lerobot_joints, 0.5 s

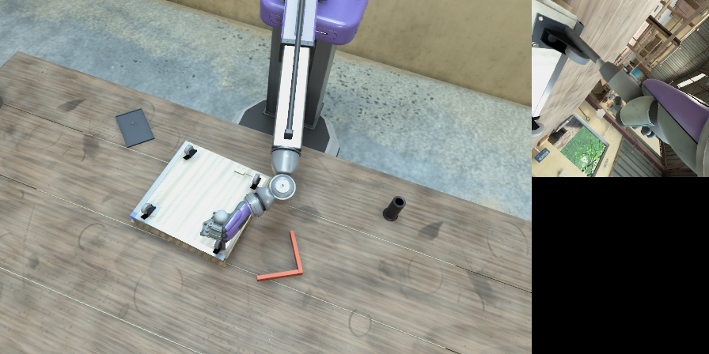R joints -15 75 283 -89 -54 5, 912 19 187, 22 -97 -6, 95 23 -19, 0, tips 35 65 102, 19 32 75, 6 29 74, -9 26 68, -20 27 69. Torso joints 690. Base. Camera 1275 284 1107, -51 -14 -85, -35 94 5
{"j1.pos": -14.7, "j2.pos": 75.2, "j3.pos": 282.9, "j4.pos": -89.4, "j5.pos": -53.9, "j6.pos": 4.9, "grip.pos": 0, "thumb_x.pos": 35.2, "thumb_y.pos": 65.4, "thumb_z.pos": 101.6, "index_x.pos": 18.5, "index_y.pos": 32.0, "index_z.pos": 74.5, "middle_x.pos": 5.6, "middle_y.pos": 29.1, "middle_z.pos": 73.7, "ring_x.pos": -8.8, "ring_y.pos": 26.0, "ring_z.pos": 68.4, "little_x.pos": -20.1, "little_y.pos": 27.2, "little_z.pos": 69.3, "t1.pos": 690.2, "forward.pos": 0.0, "left.pos": 0.0, "turn_left.pos": 0.0}

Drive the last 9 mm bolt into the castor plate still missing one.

{"j1.pos": -14.8, "j2.pos": 74.8, "j3.pos": 283.5, "j4.pos": -89.8, "j5.pos": -54.1, "j6.pos": 5.3, "grip.pos": 0, "thumb_x.pos": 33.8, "thumb_y.pos": 67.4, "thumb_z.pos": 100.5, "index_x.pos": 19.1, "index_y.pos": 31.8, "index_z.pos": 73.0, "middle_x.pos": 5.4, "middle_y.pos": 29.0, "middle_z.pos": 74.3, "ring_x.pos": -7.8, "ring_y.pos": 29.0, "ring_z.pos": 52.4, "little_x.pos": -17.5, "little_y.pos": 27.3, "little_z.pos": 51.4, "t1.pos": 689.7, "forward.pos": 0.0, "left.pos": 0.0, "turn_left.pos": 0.0}
